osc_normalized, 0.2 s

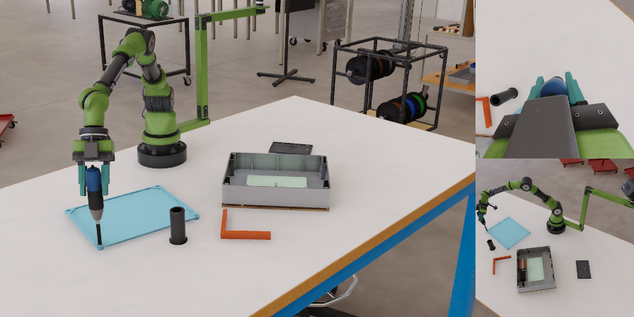R 358 -483 167, 35 -31 -89, -65 -76 1, 42. Camera 1523 -1155 803, -65 65 -39, 71 71 0

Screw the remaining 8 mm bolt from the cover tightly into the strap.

[-0.002, 0.009, -0.019, 0.000, 0.000, 0.000, 0.97]
